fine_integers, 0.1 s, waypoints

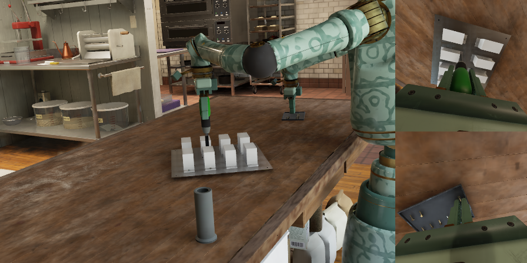R 520 -423 17, 2 -14 -99, 12 -98 15, 4. L 534 339 169, 1 0 -100, 57 -82 0, 34. Base. Camera -202 1546 476, 52 -82 -25, -85 -52 -7
52010,-42286,1693,29907,1798,152,437,53410,33948,16855,-29938,-9442,-114,3418,0,0,0

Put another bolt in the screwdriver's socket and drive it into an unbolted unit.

52357,-42132,1598,29898,1728,141,655,53389,33970,16437,-29982,-9385,-85,91,-59,48,2
